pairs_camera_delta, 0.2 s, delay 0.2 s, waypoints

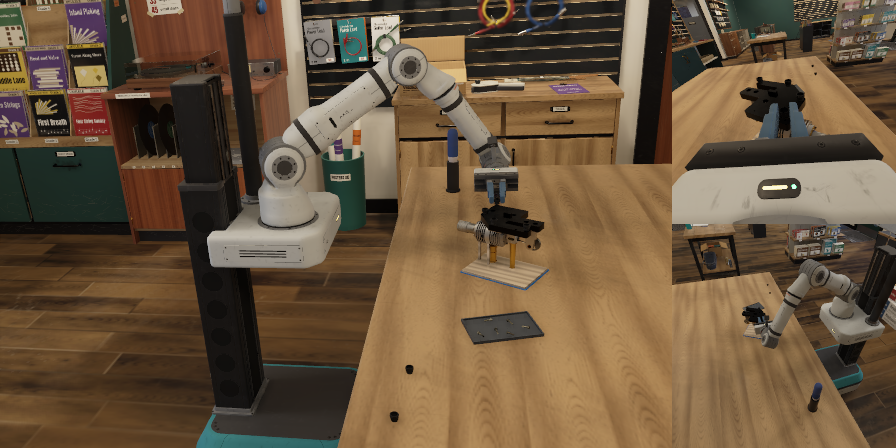R 400 -65 1661, -17 53 -83, -98 1 21, 15. Base. Camera 758, -7 -92 -38

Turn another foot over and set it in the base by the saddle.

position x=+0 y=+4 z=+2 grip=-14 | base forward=+0 left=+0 turn_left=+0.0
